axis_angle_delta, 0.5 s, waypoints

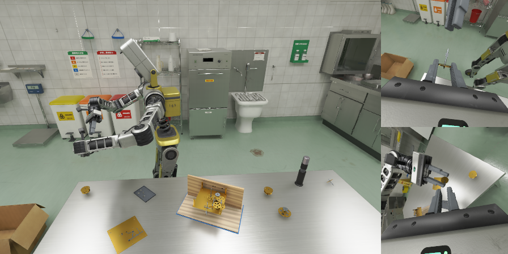R 430 186 1110, 11 79 -61, 61 -54 -58, 14. L 441 265 1055, 8 -86 -51, -98 2 -18, 30. Base. Camera 145 1332 1650, -23 -87 -44, -97 26 0

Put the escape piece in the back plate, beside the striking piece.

right position: 0.3 2.4 -1.7; rotation: 0.67 -0.72 -0.17 0.2
left position: 0.0 0.0 0.0; rotation: 0.56 -0.07 0.83 0.1; gripper: 0.0
base: 0.0 0.0 0.0
